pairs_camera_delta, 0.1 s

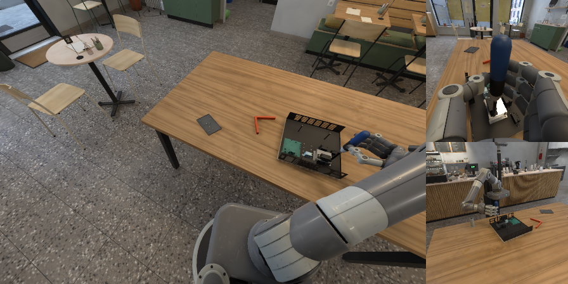R 605 13 698, -70 -47 54, 70 -60 38, 25, tips 0 -24 175, 30 24 177, 0 25 177, -30 24 178. Base. Head 12 56. Camera 787, 0 -56 -83

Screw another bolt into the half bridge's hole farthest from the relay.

position x=+0 y=+0 z=+0 rotation rx=-0.1 ry=+0.0 rz=+0.0 grip=-15 thumb thumb_x=+0 thumb_y=+23 thumb_z=-9 index index_x=+0 index_y=-11 index_z=-4 middle middle_x=+0 middle_y=-12 middle_z=-4 ring ring_x=+0 ring_y=-15 ring_z=-5 | base forward=+0 left=+0 turn_left=+0.0
